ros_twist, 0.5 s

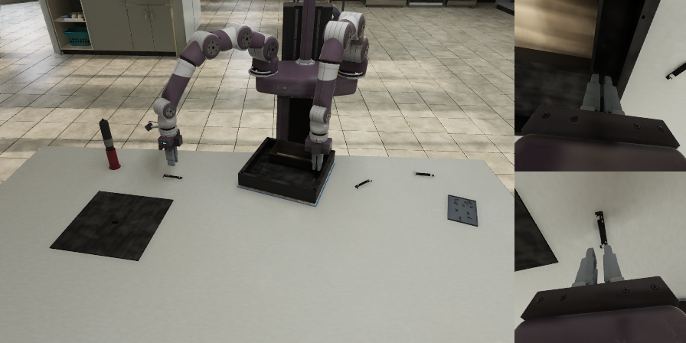R 444 -525 88, 0 0 -100, -99 17 0, 16. L 412 42 65, 2 4 -100, 33 94 4, 9. Base. Camera 1647 -126 877, -82 -5 -56, -6 100 0

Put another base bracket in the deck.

right_twist: {linear: {x: -0.001, y: 0.001, z: -0.040}, angular: {x: 0.00, y: 0.00, z: 0.00}}
right_gripper: {position: 0.016}
left_twist: {linear: {x: -0.001, y: 0.089, z: 0.104}, angular: {x: -0.04, y: 0.18, z: -0.21}}
left_gripper: {position: 0.009}
cmd_vel: {linear: {x: 0.000, y: 0.000}, angular: {z: 0.000}}
